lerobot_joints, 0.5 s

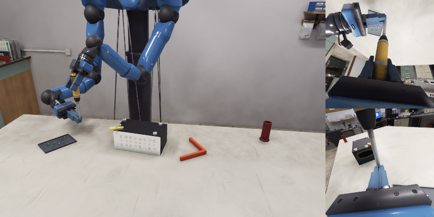R joints 23 4 88 72 -88 92, 519 -170 104, 41 86 -30, 90 -43 0, 3. L joints -41 28 105 -4 -94 5, 542 -171 274, 51 -36 -78, 58 82 0, 34. Torso joints 657. Base. Camera 1505 341 609, -91 -10 -39, -11 99 1
{"right_j1.pos": 22.8, "right_j2.pos": 3.7, "right_j3.pos": 87.7, "right_j4.pos": 72.5, "right_j5.pos": -88.4, "right_j6.pos": 91.7, "right_grip.pos": 3, "left_j1.pos": -41.5, "left_j2.pos": 28.3, "left_j3.pos": 104.9, "left_j4.pos": -4.2, "left_j5.pos": -94.4, "left_j6.pos": 4.6, "left_grip.pos": 36, "t1.pos": 657.1, "forward.pos": 0.0, "left.pos": 0.0, "turn_left.pos": 0.0}

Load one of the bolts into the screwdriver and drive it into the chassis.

{"right_j1.pos": 23.3, "right_j2.pos": 3.9, "right_j3.pos": 84.9, "right_j4.pos": 76.2, "right_j5.pos": -88.2, "right_j6.pos": 89.3, "right_grip.pos": 6, "left_j1.pos": -41.6, "left_j2.pos": 27.8, "left_j3.pos": 104.7, "left_j4.pos": -4.2, "left_j5.pos": -93.7, "left_j6.pos": 4.6, "left_grip.pos": 26, "t1.pos": 657.2, "forward.pos": 0.0, "left.pos": 0.1, "turn_left.pos": 0.0}
